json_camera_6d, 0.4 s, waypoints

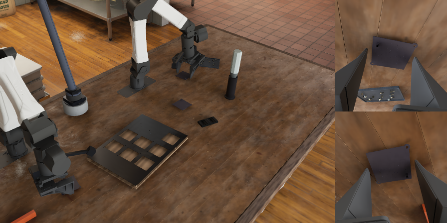R -322 231 1116, -4 80 60, 55 52 -65, 75. L 79 -183 1688, 9 69 72, -79 -39 48, 75. Camera 883, 4 -80 -60
{"right": {"position": [-0.322, 0.231, 1.116], "rotation": [0.834, -0.307, 0.459, 0.551, 0.518, -0.654], "gripper": 0.075}, "left": {"position": [0.079, -0.183, 1.688], "rotation": [-0.611, 0.608, -0.506, -0.786, -0.391, 0.479], "gripper": 0.075}}

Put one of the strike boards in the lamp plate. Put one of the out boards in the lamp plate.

{"right": {"position": [-0.322, 0.231, 1.116], "rotation": [0.834, -0.307, 0.459, 0.551, 0.518, -0.654], "gripper": 0.057}, "left": {"position": [0.079, -0.183, 1.688], "rotation": [-0.616, 0.604, -0.506, -0.783, -0.397, 0.479], "gripper": 0.057}}
